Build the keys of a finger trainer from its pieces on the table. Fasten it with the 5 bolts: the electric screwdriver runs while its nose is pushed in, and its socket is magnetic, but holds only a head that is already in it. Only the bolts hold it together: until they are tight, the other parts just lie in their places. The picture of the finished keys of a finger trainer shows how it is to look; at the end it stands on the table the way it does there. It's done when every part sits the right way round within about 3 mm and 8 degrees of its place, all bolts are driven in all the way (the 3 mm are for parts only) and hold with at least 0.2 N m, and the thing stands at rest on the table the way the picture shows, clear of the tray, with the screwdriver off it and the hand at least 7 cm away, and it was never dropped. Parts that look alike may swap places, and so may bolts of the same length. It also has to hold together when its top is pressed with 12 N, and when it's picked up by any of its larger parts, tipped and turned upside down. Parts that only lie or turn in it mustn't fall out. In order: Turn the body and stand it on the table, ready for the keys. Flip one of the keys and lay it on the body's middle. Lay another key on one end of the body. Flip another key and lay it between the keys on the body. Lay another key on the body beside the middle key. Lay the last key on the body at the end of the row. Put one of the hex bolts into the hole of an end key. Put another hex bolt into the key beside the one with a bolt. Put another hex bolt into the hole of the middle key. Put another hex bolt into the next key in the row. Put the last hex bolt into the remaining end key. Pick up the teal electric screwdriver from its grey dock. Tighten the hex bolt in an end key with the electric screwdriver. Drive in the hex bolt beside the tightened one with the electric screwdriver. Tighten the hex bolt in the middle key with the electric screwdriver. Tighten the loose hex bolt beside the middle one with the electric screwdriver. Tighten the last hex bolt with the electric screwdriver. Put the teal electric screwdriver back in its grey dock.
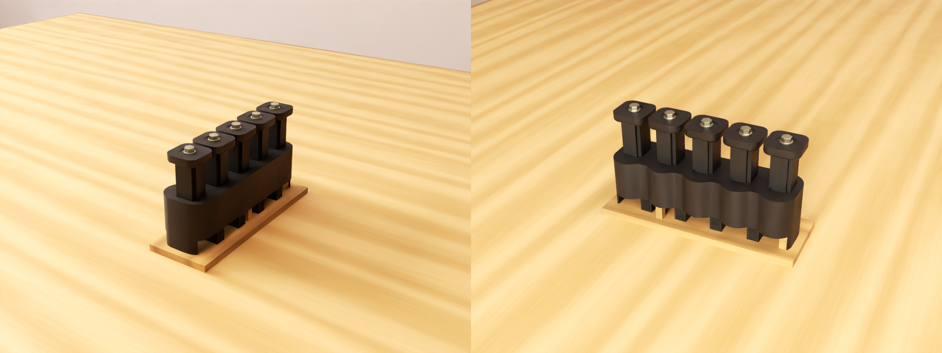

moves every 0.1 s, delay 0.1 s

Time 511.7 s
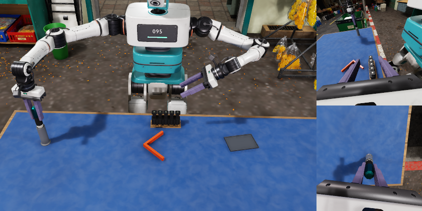C540 R361731500500600500402500519029e374667574 L527714538416554499498500600072e630686597

R500499500
hold
hold
hold
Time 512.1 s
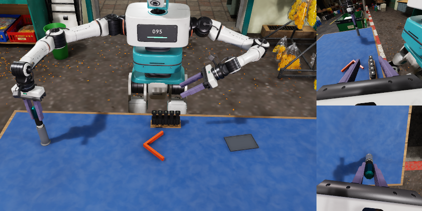C540 R361731500500600500402500519029e374666574 L527714538416554499498500600072e630686597

hold
hold
R501500500500500500534
hold
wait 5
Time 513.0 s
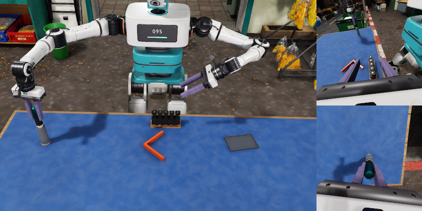C540 R361731500500600500402500519029e374667574 L527714538416554499498500600072e630686597

hold
hold
hold
hold
R500496501
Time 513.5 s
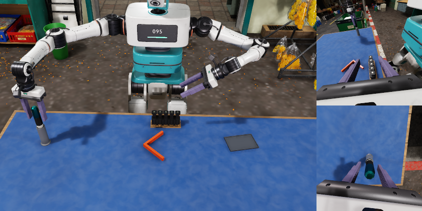C540 R361731500500600500402500519063e374667574 L527714538416554499498500600072e630686597

R499490501
R499479501
R500469501
R501462500
